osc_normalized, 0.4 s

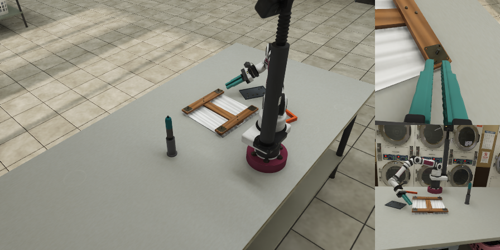R 431 -296 63, 63 57 -52, 76 -59 27, 10. Camera -442 906 975, 55 -55 -62, -73 -68 -5

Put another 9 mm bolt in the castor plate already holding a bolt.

[-0.124, -0.116, 0.004, -0.687, -0.166, 0.394, 0.67]
